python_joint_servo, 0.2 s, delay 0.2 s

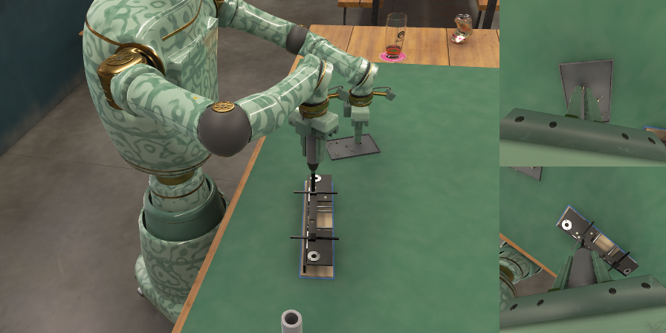R joints 102 35 -97 109 121 -102 46, 462 -131 168, 0 -1 -100, 86 -50 0, 33. L joints 65 25 -65 79 95 -112 -89, 547 154 30, 0 0 -100, 12 -99 0, 7. Torso joints 281. Base. Camera 616 -1026 856, -26 74 -62, 96 27 -9
right.servo_j([1.780, 0.610, -1.692, 1.897, 2.119, -1.773, 0.795])
right.gripper.move(0.033)
left.servo_j([1.143, 0.430, -1.134, 1.379, 1.650, -1.963, -1.559])
left.gripper.move(0.007)
torso.move(0.281)
base.move(0.000, 0.000, 0.000)

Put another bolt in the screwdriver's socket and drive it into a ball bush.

right.servo_j([1.772, 0.608, -1.696, 1.895, 2.107, -1.770, 0.794])
right.gripper.move(0.001)
left.servo_j([1.142, 0.429, -1.135, 1.380, 1.649, -1.962, -1.562])
left.gripper.move(0.009)
